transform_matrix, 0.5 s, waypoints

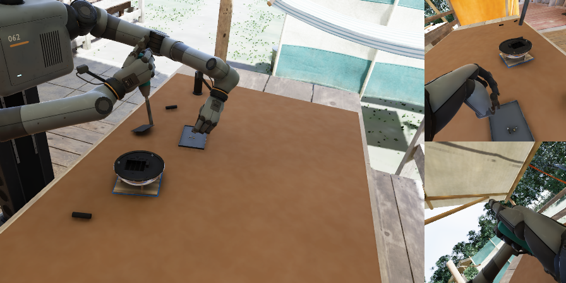R 449 117 1126, -38 90 22, 88 27 40, 0, tips 70 94 78, 24 39 86, 6 32 78, -12 28 72. L 568 247 837, -39 -16 -91, -49 87 6, 0, tips 17 -40 106, 24 -51 108, 6 -45 65, -13 -42 58. Base. Camera 1068 -659 1478, -36 76 -55, 87 49 10
right matrix: -0.303 0.876 -0.375 0.449 -0.347 0.266 0.900 0.117 0.888 0.403 0.223 1.126; gripper: 0.000; thumb: 0.070 0.094 0.078; index: 0.024 0.039 0.086; middle: 0.006 0.032 0.078; ring: -0.012 0.028 0.072
left matrix: -0.777 -0.494 -0.390 0.568 -0.473 0.867 -0.156 0.247 0.415 0.063 -0.908 0.837; gripper: 0.000; thumb: 0.017 -0.040 0.106; index: 0.024 -0.051 0.108; middle: 0.006 -0.045 0.065; ring: -0.013 -0.042 0.058
base: 0.000 0.000 0.000

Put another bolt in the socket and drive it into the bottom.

right matrix: -0.599 0.710 -0.370 0.357 -0.334 0.198 0.921 0.143 0.728 0.676 0.118 1.134; thumb: 0.067 0.095 0.079; index: 0.024 0.039 0.079; middle: 0.006 0.033 0.070; ring: -0.012 0.029 0.065
left matrix: -0.563 -0.550 -0.616 0.550 -0.458 0.829 -0.321 0.158 0.688 0.102 -0.719 0.913; thumb: 0.018 -0.041 0.106; index: 0.024 -0.048 0.106; middle: 0.006 -0.045 0.066
